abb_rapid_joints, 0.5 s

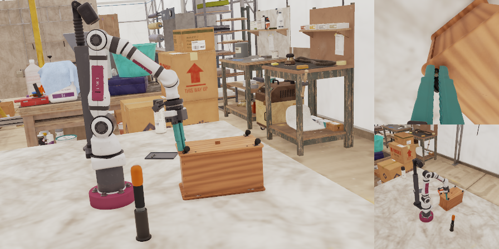R joints 15 -2 132 -23 53 30, 258 -95 194, 6 -13 -99, 79 61 -3, 6. Camera -60 -1504 608, 23 95 -22, 96 -25 -8
MoveAbsJ [14.6,-2.4,132.4,-22.7,52.6,30.4], vmax, fine, tool0;
g_MoveTo 6.0;

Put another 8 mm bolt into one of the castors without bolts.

MoveAbsJ [14.6,-2.1,132.7,-22.7,52.0,30.7], vmax, fine, tool0;
g_MoveTo 0.4;
